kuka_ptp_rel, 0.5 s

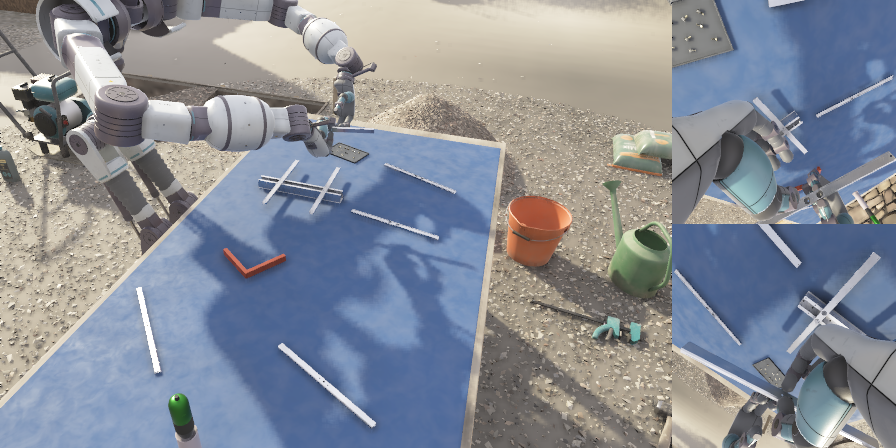R joints 101 44 -95 91 129 -42 110, 760 4 239, -1 100 0, 7 0 -100, 1, tips 24 42 134, 27 71 136, 9 55 78. L joints 95 53 -88 90 131 -50 103, 753 111 234, 1 -100 0, -7 0 100, 34, tips 21 -31 153, 33 -85 155, 9 -85 155. Torso joints 486. Base. Camera 1240 -1421 968, -24 77 -59, 95 31 2

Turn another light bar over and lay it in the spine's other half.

R: PTP_REL {A1 -0.20, A2 -0.10, A3 -0.02, A4 -0.17, A5 0.05, A6 0.00, A7 -0.13}
R: GRIP(0.0)
L: PTP_REL {A1 1.64, A2 -0.65, A3 -4.16, A4 9.35, A5 -6.95, A6 10.61, A7 10.22}
L: GRIP(32.9)
L: SET_thumb({thumb_x -0.1, thumb_y -1.3, thumb_z 0.0})
SET_torso({t1 1.0})
